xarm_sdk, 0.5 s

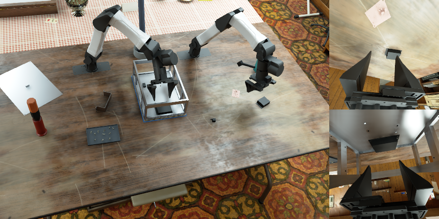R 418 -13 852, 72 2 -69, -3 100 -1, 75. L 454 465 848, 23 9 -97, -31 95 1, 64. Camera 1401 -410 2071, -58 25 -78, 29 95 9
right.set_servo_cartesian([417.8, -13.0, 852.0, -179.5, 46.2, -177.9])
right.set_gripper_position(850)
left.set_servo_cartesian([453.7, 465.4, 848.3, 179.3, 14.0, -162.0])
left.set_gripper_position(731)

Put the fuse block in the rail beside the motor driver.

right.set_servo_cartesian([395.5, -86.3, 919.1, -174.8, 36.3, -170.6])
left.set_servo_cartesian([484.1, 527.7, 810.7, 179.9, 17.4, -159.3])
left.set_gripper_position(727)
